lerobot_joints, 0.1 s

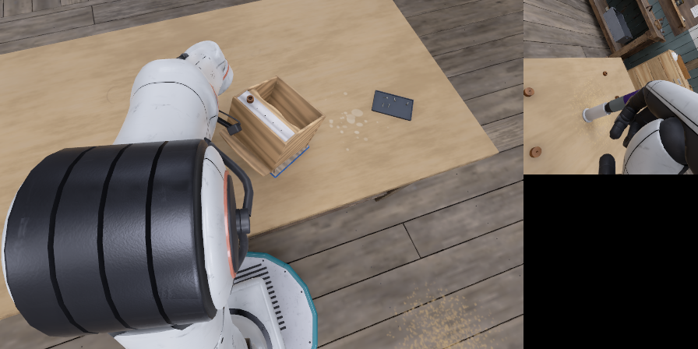R joints 13 24 107 -113 -82 45, 563 33 190, 29 15 -95, -44 90 1, 13, tips 25 42 155, 25 92 157, 9 62 106, -14 57 93, -30 56 85. Torso joints 547. Base. Camera 196 -93 838, 32 -13 -94, -32 -95 3
{"j1.pos": 13.1, "j2.pos": 24.4, "j3.pos": 106.6, "j4.pos": -113.4, "j5.pos": -82.0, "j6.pos": 44.9, "grip.pos": 10, "thumb_x.pos": 24.6, "thumb_y.pos": 41.9, "thumb_z.pos": 154.8, "index_x.pos": 24.7, "index_y.pos": 91.5, "index_z.pos": 156.9, "middle_x.pos": 9.1, "middle_y.pos": 61.9, "middle_z.pos": 105.6, "ring_x.pos": -14.2, "ring_y.pos": 56.8, "ring_z.pos": 93.4, "little_x.pos": -30.4, "little_y.pos": 55.7, "little_z.pos": 84.6, "t1.pos": 547.0, "forward.pos": 0.0, "left.pos": 0.0, "turn_left.pos": 0.0}

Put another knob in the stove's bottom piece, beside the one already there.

{"j1.pos": 12.9, "j2.pos": 25.3, "j3.pos": 108.0, "j4.pos": -114.5, "j5.pos": -81.0, "j6.pos": 40.2, "grip.pos": 10, "thumb_x.pos": 24.7, "thumb_y.pos": 42.3, "thumb_z.pos": 154.8, "index_x.pos": 24.3, "index_y.pos": 91.1, "index_z.pos": 157.1, "middle_x.pos": 9.0, "middle_y.pos": 62.0, "middle_z.pos": 105.0, "ring_x.pos": -14.2, "ring_y.pos": 56.8, "ring_z.pos": 93.6, "little_x.pos": -29.6, "little_y.pos": 55.8, "little_z.pos": 84.1, "t1.pos": 547.0, "forward.pos": 0.0, "left.pos": -0.1, "turn_left.pos": 0.0}
